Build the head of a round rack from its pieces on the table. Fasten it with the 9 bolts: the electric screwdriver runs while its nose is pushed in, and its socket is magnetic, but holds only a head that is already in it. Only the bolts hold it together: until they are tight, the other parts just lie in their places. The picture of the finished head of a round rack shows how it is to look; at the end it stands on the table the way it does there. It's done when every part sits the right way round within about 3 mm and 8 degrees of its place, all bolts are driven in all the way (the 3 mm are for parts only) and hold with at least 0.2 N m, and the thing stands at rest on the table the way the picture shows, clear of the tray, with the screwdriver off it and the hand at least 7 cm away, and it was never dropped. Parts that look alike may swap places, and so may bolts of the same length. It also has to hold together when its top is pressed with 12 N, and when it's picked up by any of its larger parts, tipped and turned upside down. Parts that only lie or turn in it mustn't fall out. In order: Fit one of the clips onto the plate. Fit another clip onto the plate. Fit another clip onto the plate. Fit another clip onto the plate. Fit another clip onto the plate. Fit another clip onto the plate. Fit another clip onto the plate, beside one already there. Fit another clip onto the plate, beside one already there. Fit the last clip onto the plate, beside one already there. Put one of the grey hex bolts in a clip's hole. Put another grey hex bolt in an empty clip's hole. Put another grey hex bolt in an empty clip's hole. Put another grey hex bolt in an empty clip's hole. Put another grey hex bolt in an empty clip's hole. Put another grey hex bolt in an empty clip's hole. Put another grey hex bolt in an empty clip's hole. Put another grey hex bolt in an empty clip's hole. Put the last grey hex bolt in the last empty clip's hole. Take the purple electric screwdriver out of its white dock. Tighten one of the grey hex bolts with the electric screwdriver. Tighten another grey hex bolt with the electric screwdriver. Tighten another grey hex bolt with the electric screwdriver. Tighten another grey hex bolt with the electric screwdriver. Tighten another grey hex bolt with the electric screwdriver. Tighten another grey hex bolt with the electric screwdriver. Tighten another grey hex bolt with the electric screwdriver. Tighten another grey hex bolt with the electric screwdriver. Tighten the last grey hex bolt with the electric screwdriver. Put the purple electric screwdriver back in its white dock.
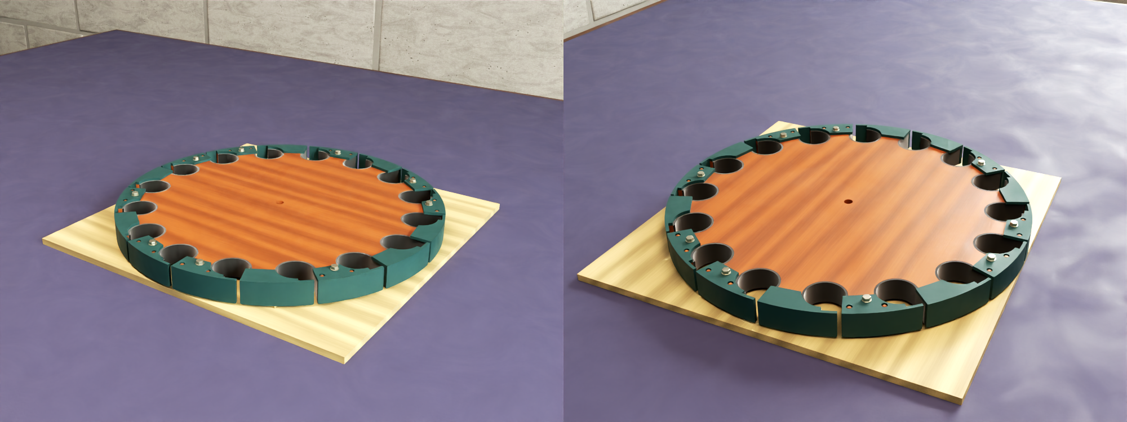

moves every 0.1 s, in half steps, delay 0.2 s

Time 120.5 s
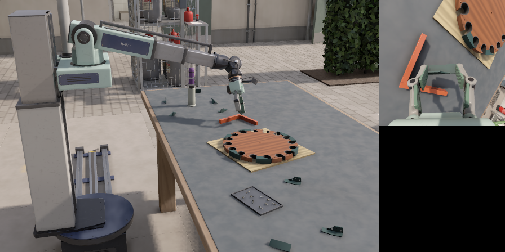C521 R557664720505584446468450419056e530610747

R444510499521460571500
R444512499522460570500
R443512497526460568500
R447514499530460568500
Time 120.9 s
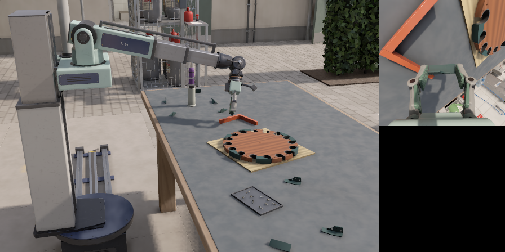C521 R548665720482586453509454412056e534611743

R451518502534460566500
R457524505534464561500
R467530507532468553500
R482538510523478538500
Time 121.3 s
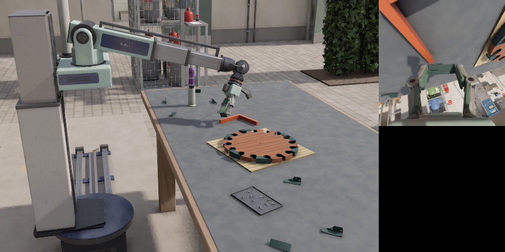C521 R539667720459582461543479412056e538615740

R501540511514488522500
R508530510
hold
hold
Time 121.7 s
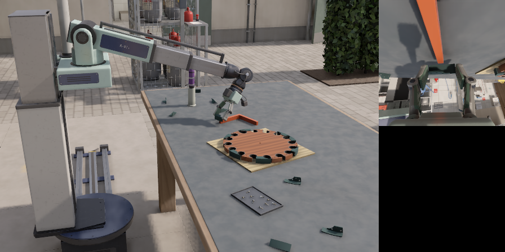C521 R536673721447577465555500417056e543623739

hold
hold
hold
hold
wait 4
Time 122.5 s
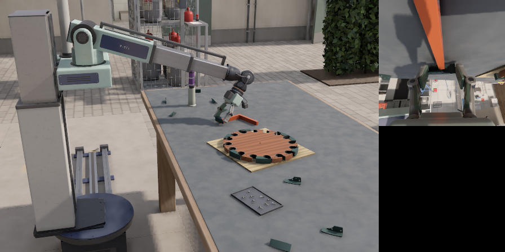C521 R536674722447577466555501417056e543624740

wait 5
R504504500498498501500
R508510502
R508512502
R506510503
hold
R501502502500500500516
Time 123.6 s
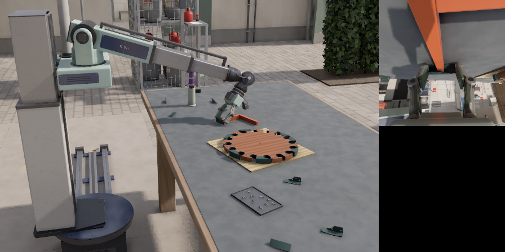C521 R537676722447577464556501417056e544625740

hold
hold
hold
hold
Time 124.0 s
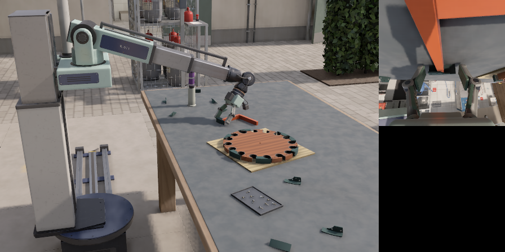C521 R538676722447577464556501417072e545626741

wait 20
R500494500
R500476500
R500462500504496500500
R497460499515484499500
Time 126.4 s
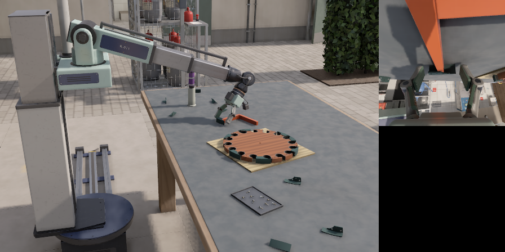C521 R538675722447577464556501417072e545625740

R496468500527470499500
R495480503538456499500
R496488505545446498500
R494496506547442495500
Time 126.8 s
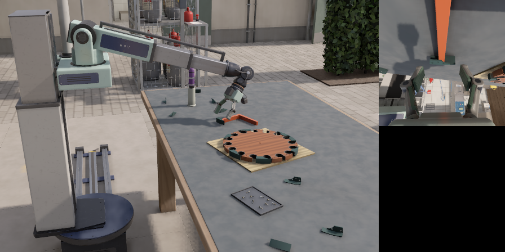C521 R537669722452581467567510426072e541617739

R492498507546438493460
R493498508544436492460
R493498508541436491460
R493498508537436489463
